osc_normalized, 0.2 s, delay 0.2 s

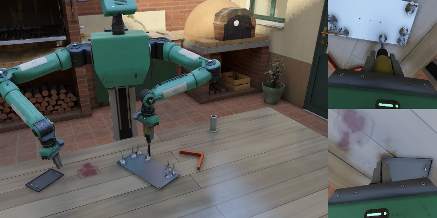R 527 -380 818, 6 19 -98, 82 -56 -6, 2. L 510 67 904, 1 -2 -100, -86 -52 0, 34. Base. Camera 1768 -149 1637, -88 21 -42, 24 97 -2

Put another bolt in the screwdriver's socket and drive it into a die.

[0.101, 0.260, 0.063, 0.184, -0.104, 0.112, 0.99, 0.000, 0.000, -0.003, 0.000, 0.000, 0.000, 0.99, 0.000, 0.000, 0.000]
